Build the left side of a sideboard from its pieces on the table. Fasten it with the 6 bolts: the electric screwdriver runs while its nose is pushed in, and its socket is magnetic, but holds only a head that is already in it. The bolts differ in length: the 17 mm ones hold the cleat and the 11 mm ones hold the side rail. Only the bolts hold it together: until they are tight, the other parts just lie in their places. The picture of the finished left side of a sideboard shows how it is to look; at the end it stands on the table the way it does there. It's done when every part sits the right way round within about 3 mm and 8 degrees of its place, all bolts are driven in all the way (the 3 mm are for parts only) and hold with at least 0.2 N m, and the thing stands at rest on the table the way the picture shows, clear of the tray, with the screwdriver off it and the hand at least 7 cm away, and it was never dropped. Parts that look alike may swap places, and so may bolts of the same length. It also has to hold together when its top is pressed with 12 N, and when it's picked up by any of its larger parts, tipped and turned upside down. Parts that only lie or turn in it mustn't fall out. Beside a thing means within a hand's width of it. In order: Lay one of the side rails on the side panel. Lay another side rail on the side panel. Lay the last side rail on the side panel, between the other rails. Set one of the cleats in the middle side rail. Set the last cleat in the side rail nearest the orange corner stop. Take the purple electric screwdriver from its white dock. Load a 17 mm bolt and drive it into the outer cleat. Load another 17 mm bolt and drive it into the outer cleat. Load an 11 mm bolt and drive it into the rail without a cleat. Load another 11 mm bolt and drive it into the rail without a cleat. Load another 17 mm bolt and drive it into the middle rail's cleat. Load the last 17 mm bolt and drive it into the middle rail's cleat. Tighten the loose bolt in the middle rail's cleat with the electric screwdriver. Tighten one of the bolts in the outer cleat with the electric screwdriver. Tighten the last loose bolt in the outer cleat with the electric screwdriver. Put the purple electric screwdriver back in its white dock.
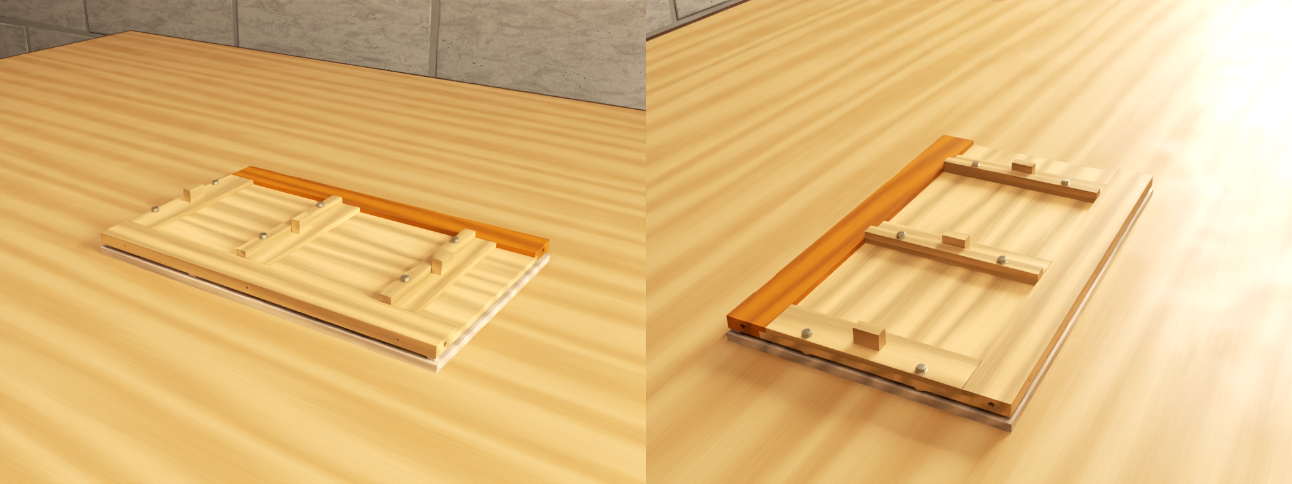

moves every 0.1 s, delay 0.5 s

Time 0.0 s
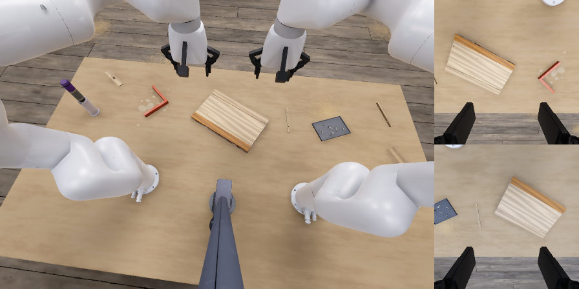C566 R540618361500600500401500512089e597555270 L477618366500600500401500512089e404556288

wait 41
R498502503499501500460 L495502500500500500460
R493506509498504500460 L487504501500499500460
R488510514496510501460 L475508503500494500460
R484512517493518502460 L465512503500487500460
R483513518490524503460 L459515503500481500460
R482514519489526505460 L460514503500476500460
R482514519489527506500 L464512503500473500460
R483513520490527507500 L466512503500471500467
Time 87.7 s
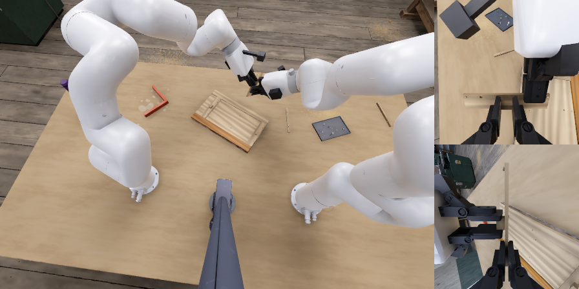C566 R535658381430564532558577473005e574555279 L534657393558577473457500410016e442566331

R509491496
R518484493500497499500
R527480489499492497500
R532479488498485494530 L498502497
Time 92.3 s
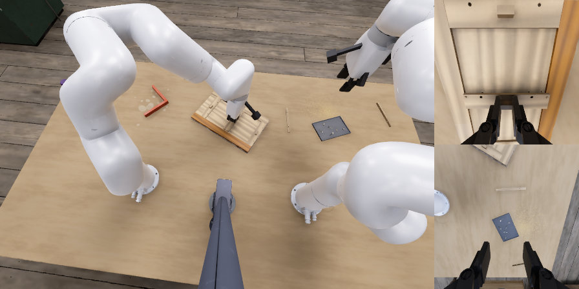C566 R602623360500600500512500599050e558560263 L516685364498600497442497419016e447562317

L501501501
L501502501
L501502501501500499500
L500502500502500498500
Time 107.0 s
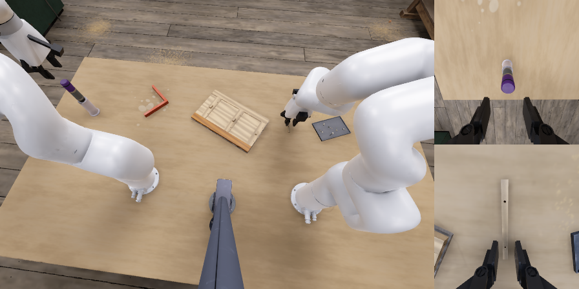C566 R579689361500600499600500494025e564557287 L348630380500600500488500401050e409555294

hold
R501500500
hold
hold
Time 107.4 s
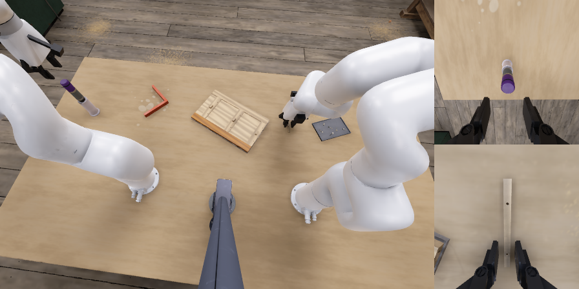C566 R579692360500600499600500494025e566557289 L348630380500600500488500401050e409555294

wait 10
R500500500500500500475
hold
hold
hold
hold
hold
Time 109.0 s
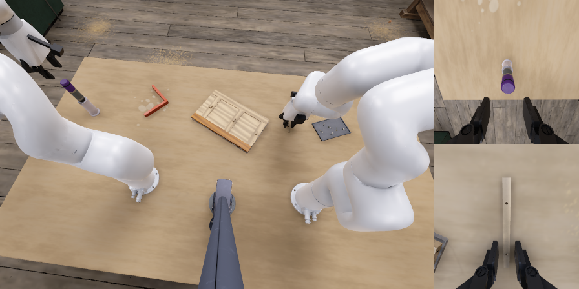C566 R579692360500600500600500494025e566557289 L348630380500600500488500401050e409555294

hold
hold
R500497500
R500489500
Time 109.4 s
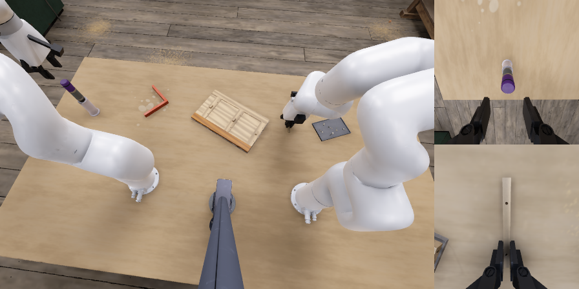C566 R579692360500600500600500494009e566557289 L348630380500600500488500401050e409555294

R496480500499501500500
R485471499499503500500
R469467498500506500500
R456474497500510500500e471512462
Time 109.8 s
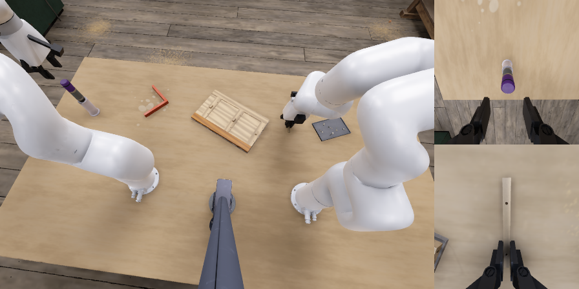C566 R579692360500600500600500494009e566557289 L348630380500600500488500401050e409555294

R449485496499513500500
R446492496499515500500
R444493496500515500500
R446495495500515501500e489508487
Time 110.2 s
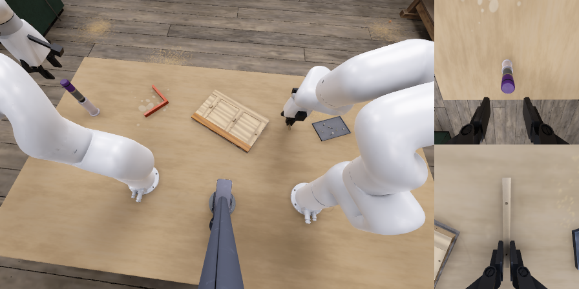C566 R575682360500600500600500491009e557559275 L348630380500600500488500401050e409555294

R447496495499514501500
R447496496499514501500
R449496496500514500500
R454498495500513500500
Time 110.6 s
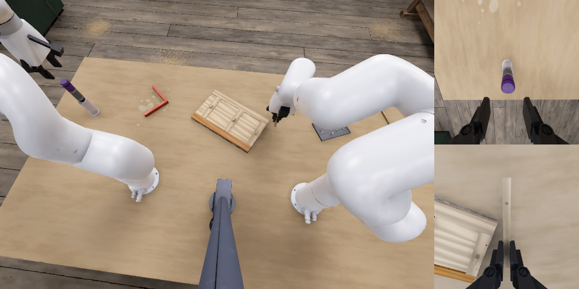C566 R552676358500600500595500470009e548564265 L348630380500600500488500401050e409555294

R462500496500509500500
R473501498500506501500
R481501499
R490503500
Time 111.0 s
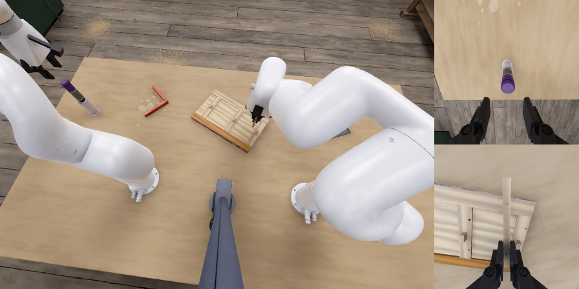C566 R533674357500600499588500453009e544568261 L348630380500600500488500401050e409555294

R494504500
R498504500500500500500
hold
hold
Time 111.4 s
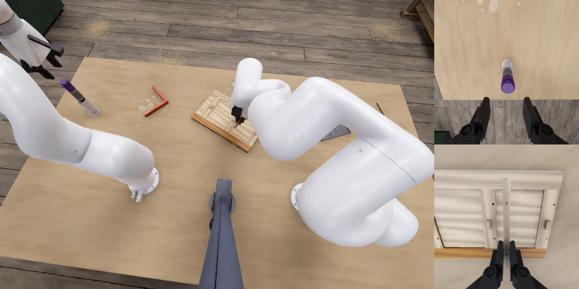C566 R518674355500600499582500442009e540571261 L348630380500600500488500401050e409555294

hold
hold
hold
hold
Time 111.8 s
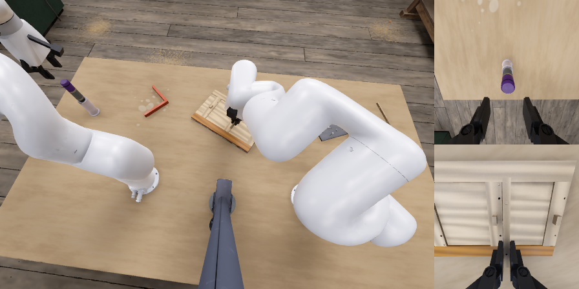C566 R516676355500600499582500442009e539571261 L348630380500600500488500401050e409555294

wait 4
R499503500
R496510502
R494516504
R494517504
R496515503500500501500
R498512501
R499509501
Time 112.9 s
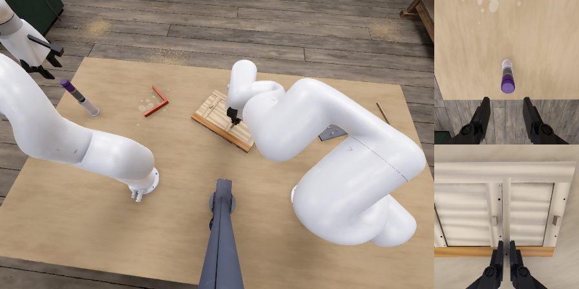C566 R516677356500600499582500442009e538571262 L348630380500600500488500401050e409555294

R499506501
R499504501
R499502501
R500503500
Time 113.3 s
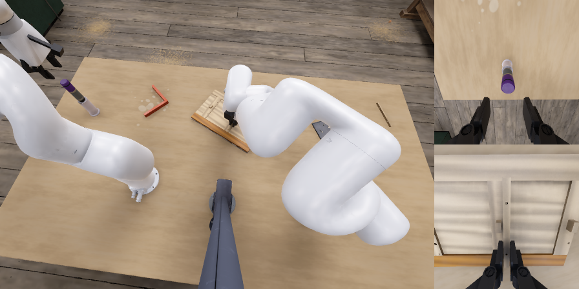C566 R514683357499600499582500442009e535573266 L348630380500600500488500401050e409555293

hold
R500502499
R500502500
R500503500
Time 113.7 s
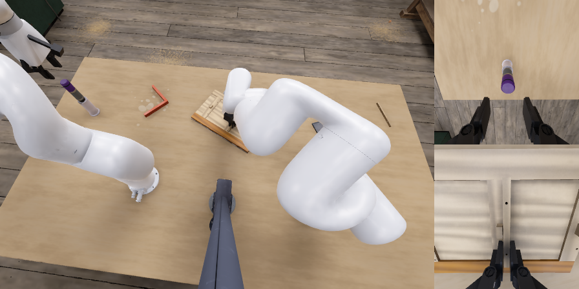C566 R514686357499600499582500442009e534574267 L348630380500600500488500401050e409555294

R500502500
R500502500
hold
hold
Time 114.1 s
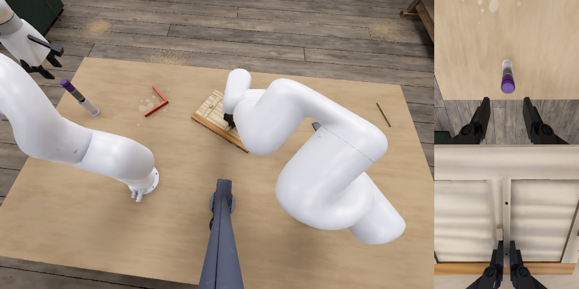C566 R513687357499600499582500442009e534574267 L348630380500600500488500401050e409555294

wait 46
R501501500
R501500501500500500514
R501500501500500500510
hold
hold
R499499500
R499490500
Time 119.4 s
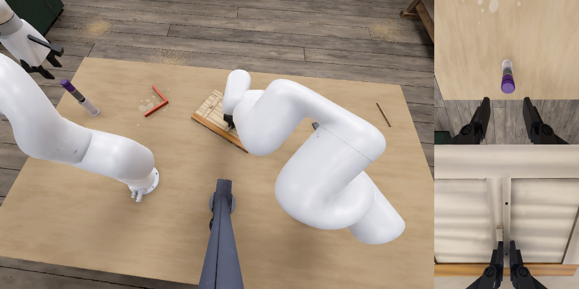C566 R513687357499600499582500442009e534574267 L348630380500600500488500401050e409555294

R502480500
R514471503e513490492
R529470505499499499506
R542477509499497500500
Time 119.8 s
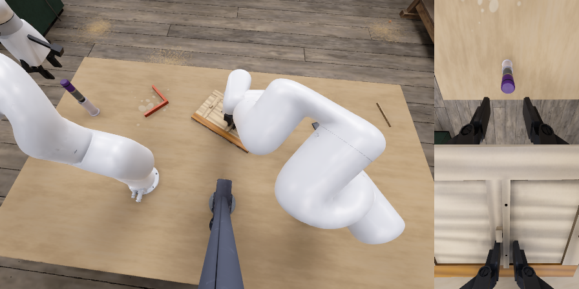C566 R514687357499600499582500442019e534574267 L348630380500600500488500401050e409555294

R549489510499495500500
R555498510500493500500
R553501511500492499500
R556503511500493499500
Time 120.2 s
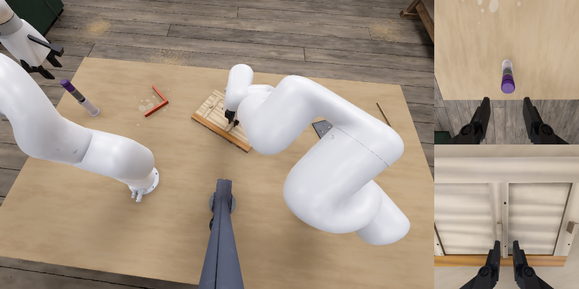C566 R517678358499600499582500443019e539571264 L348630380500600500488500401050e409555294

R554503512500493500500
R555503511500492500500
R554503511500492500500
R555503509500492499500
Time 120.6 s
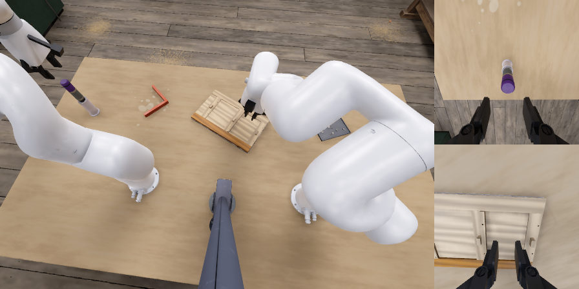C566 R537674362499600499586501450025e545566268 L348630380500600500488500401050e409555294

R556502508501493499500
R555501506501493500500
R555501505500493500500
R554501502500492499500
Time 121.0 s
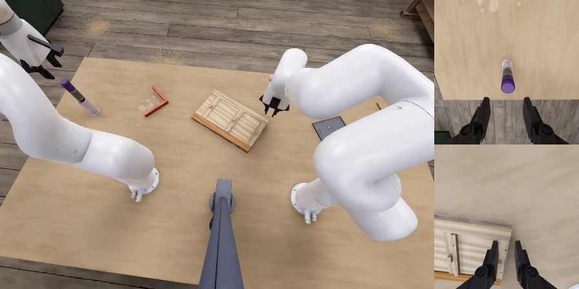C566 R560675367499600499591501460025e550562276 L348630380500600500488500401050e409555293

R552500501501492499500
R552501499501492500500
R552502499500493500500
R554502499500492499500e541495511
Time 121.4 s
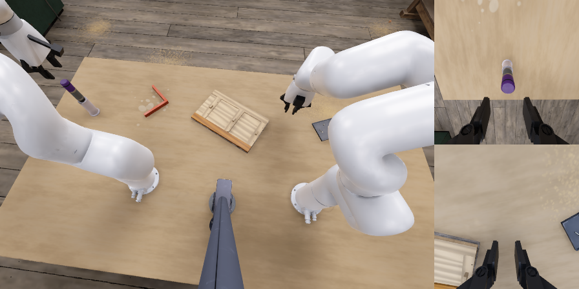C566 R586676370499600499595501470025e559559285 L348630380500600500488500401050e409555294

R555501499500492499500
R553501498501493499500
R554502498501493500500
R554503497500492500500
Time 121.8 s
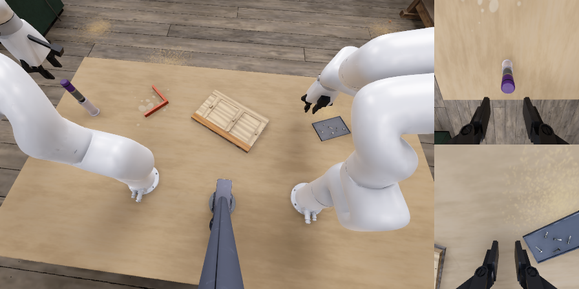C566 R604676370499600499598501480025e570557291 L348630380500600500488500401050e409555294

R556502497500493500500 L500500500
R554502497501493500500
R555503497501493500500e510514532
R553504497500493500500
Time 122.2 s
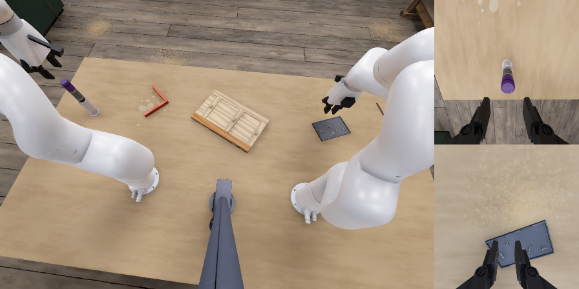C566 R626677369500600499600500492025e580557297 L348630380500600500488500401050e409555293

R553504497500493499500
R551504496501495499500
R542503498501497500500
R532503498
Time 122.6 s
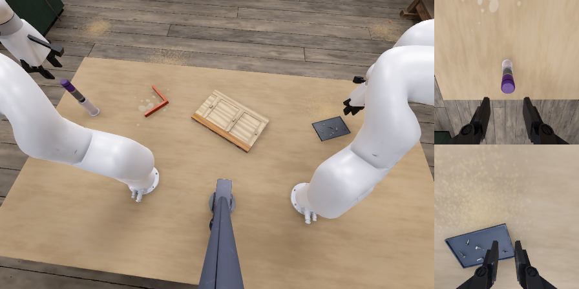C566 R649678368499600499600501503025e582562310 L348630380500600500488500401050e409555294

R524504498
R512505500
R505505500
R501503501
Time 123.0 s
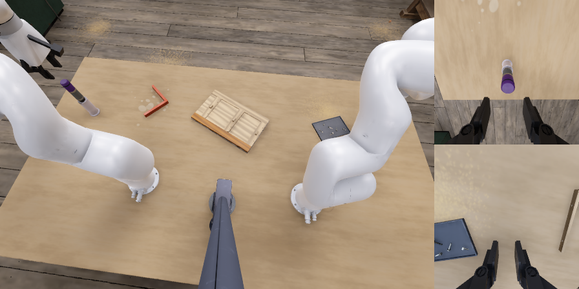C566 R671680367499600500599501512025e591569320 L348630380500600500488500401050e409555294

hold
hold
R500500499
hold
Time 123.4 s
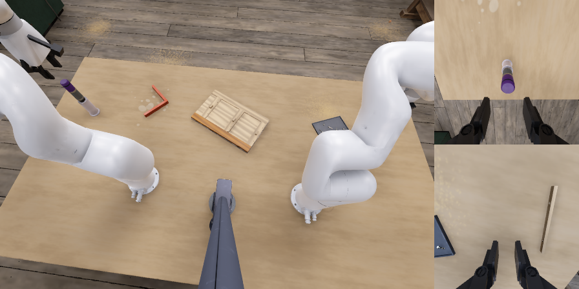C566 R678682367499600500599501512025e595572323 L348630380500600500488500401050e409555294

hold
hold
hold
hold
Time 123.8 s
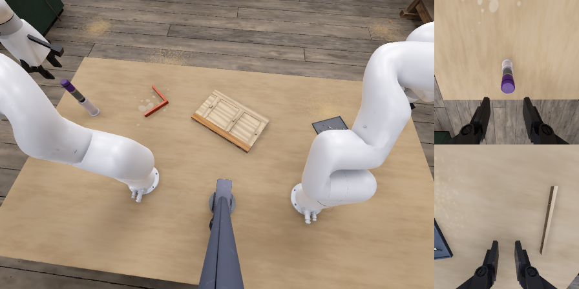C566 R678683367499600500599501512025e595572324 L348630380500600500488500401050e409555294

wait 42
R505500501
R513500501
R524502501e512513511
R535504502
R539507502
R536509500
R524512501
R514514501
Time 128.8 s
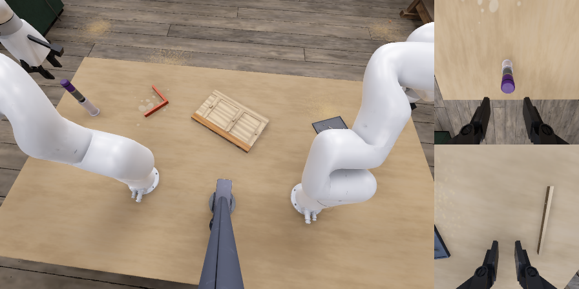C566 R681683367499600500599501512025e597574326 L348630380500600500488500401050e409555294

R506512500
R502509499
R501505500
R502502500
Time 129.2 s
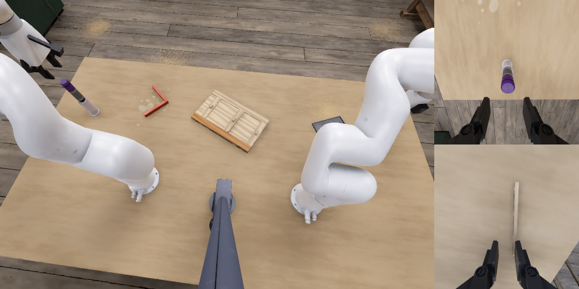C566 R697687368499600499599501512025e607582330 L348630380500600500488500401050e409555294

R503501500
R503499501
R504498500
R504498500
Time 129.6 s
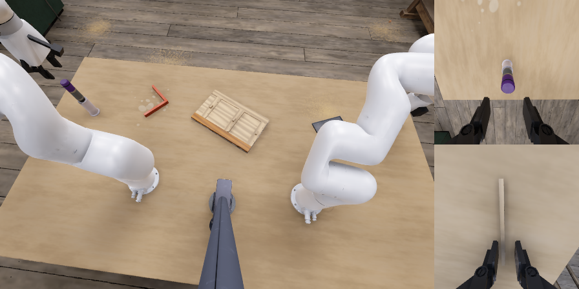C566 R698690368499600500599501512025e609585331 L348630380500600500488500401050e409555294

R504498501
R503499501
R501499501
R497500499
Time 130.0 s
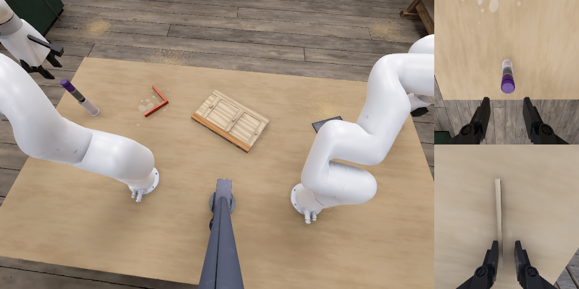C566 R699690368499600500599501512025e610585331 L348630380500600500488500401050e409555294

R494501499
R494502499
R496504500
R498505499
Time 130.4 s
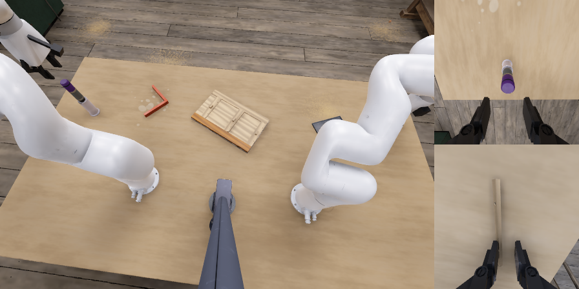C566 R701690368499600500599501512025e611586331 L348630380500600500488500401050e409555294

R499504499
hold
hold
hold
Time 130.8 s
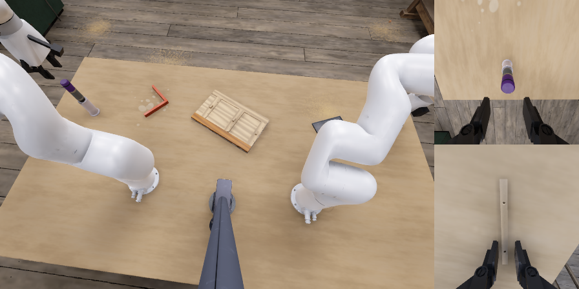C566 R699690368499600500599501512025e609585331 L348630380500600500488500401050e409555294

hold
hold
hold
hold
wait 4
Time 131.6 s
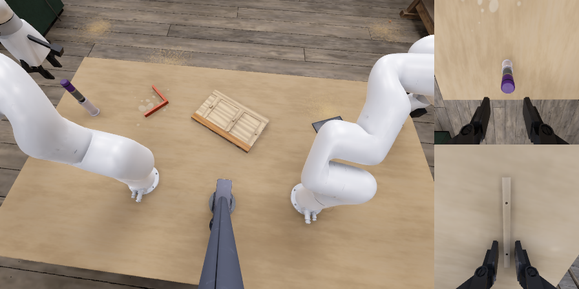C566 R698692368499600500599501512025e610585331 L348630380500600500488500401050e409555294

hold
hold
hold
hold
hold
hold
R500500500500499500475
hold
R500500500500500500500
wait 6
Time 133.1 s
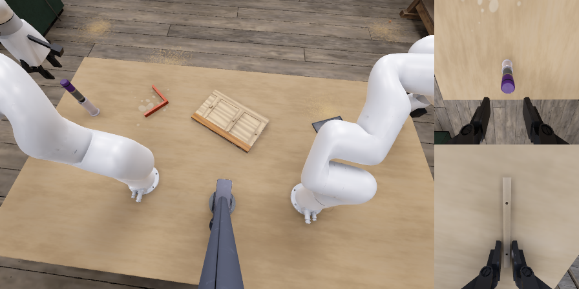C566 R699692368499600500599501512009e610585331 L348630380500600500488500401050e409555294

R500495500
R499485500
R491474501e486486494
R478468501
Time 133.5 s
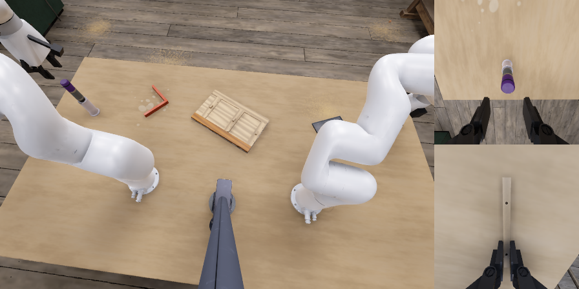C566 R699692368499600500599501512009e610585331 L348630380500600500488500401050e409555294

R463473502500501500500
R453481501499503500500 L500500500
R447492500499504500500
R447497501499505500500e468480482
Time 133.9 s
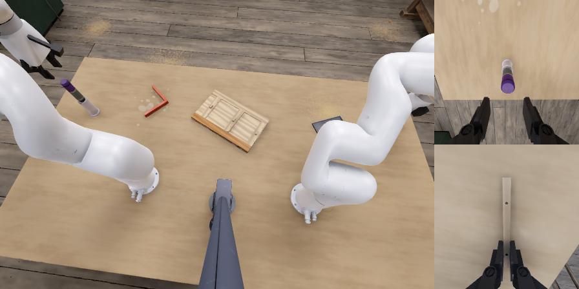C566 R696684368500600501599500512009e607582330 L348630380500600500488500401050e409555294

R448498500499506500500
R446500502499506501500
R446499502500506501500
R444499502500506501500e480485472
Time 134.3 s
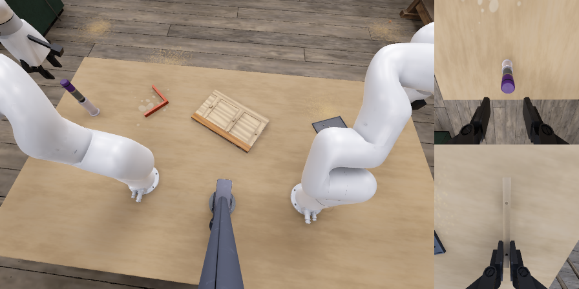C566 R679678368500600500600500509009e594571323 L348630380500600500488500401050e409555293

R444497502500506500500
R443498503499506500500
R446498502499506500500
R444499502499506500500e501490469
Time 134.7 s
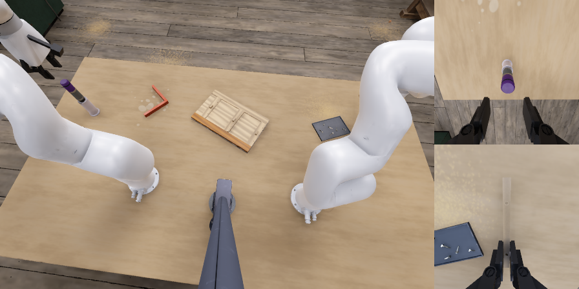C566 R655677369499600501600501499009e584564313 L348630380500600500488500401050e409555293

R446500502500506500500e503492472
R445500502500506501500e491496481
R443500502499506501500
R444499502500505500500
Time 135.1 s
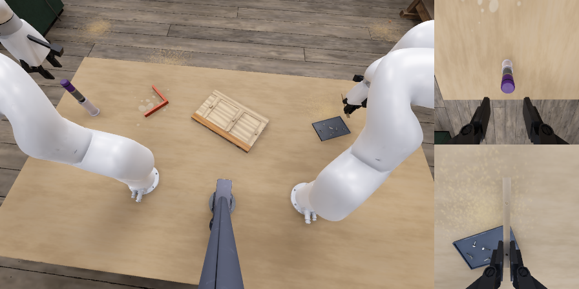C566 R632676370500600500600500490009e580558299 L348630380500600500488500401050e409555294

R444499502500505500500
R444498502500506500500
R446497503500506500500e476505487
R445498502500505501500
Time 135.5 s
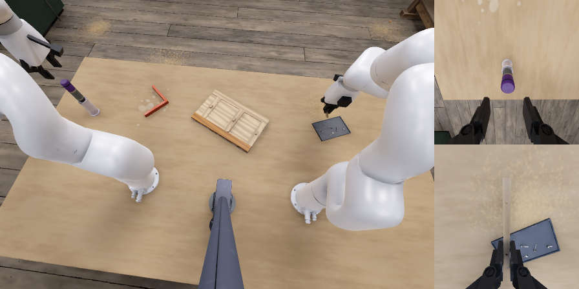C566 R610676370500600499598500481009e575556291 L348630380500600500488500401050e409555294

R446498501500506501500
R446498501500506501500
R447499500499506500500
R447500500500506500500
